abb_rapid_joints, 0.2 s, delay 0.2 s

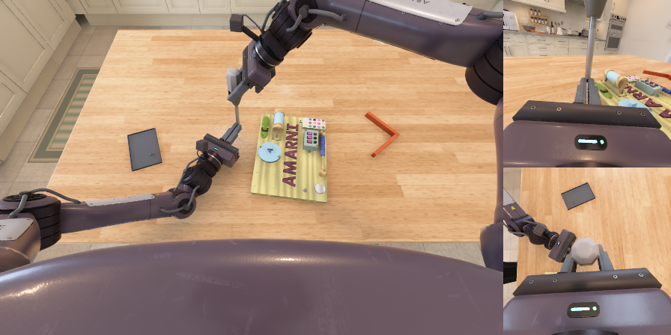R joints 94 24 -97 79 -53 24 63, 566 47 224, 0 60 -80, 100 0 1, 34. L joints 36 38 -95 87 50 -3 -128, 559 47 80, 86 -51 1, -51 -86 0, 3. Torso joints 716. Base. Head 0 62. Camera 121 1 647, 47 0 -89, 0 -100 0
T_ROB_R: MoveAbsJ [94.3,24.1,-96.8,79.2,-52.7,23.7,63.3], vmax, fine, tool0;
T_ROB_R: g_MoveTo 34.2;
T_ROB_L: MoveAbsJ [35.7,38.0,-94.6,87.3,49.8,-2.7,-128.1], vmax, fine, tool0;
T_ROB_L: g_MoveTo 2.5;
Set_torso [715.9];
Set_base [0.0,0.0,0.0];
Set_head [-0.1,62.0];

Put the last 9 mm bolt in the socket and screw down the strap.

T_ROB_R: MoveAbsJ [94.4,24.0,-96.8,79.0,-53.1,24.0,63.4], vmax, fine, tool0;
T_ROB_R: g_MoveTo 0.0;
T_ROB_L: MoveAbsJ [35.6,37.9,-94.5,87.4,49.9,-3.0,-128.2], vmax, fine, tool0;
T_ROB_L: g_MoveTo 13.7;
Set_base [0.0,0.1,0.0];
Set_head [0.0,61.9];
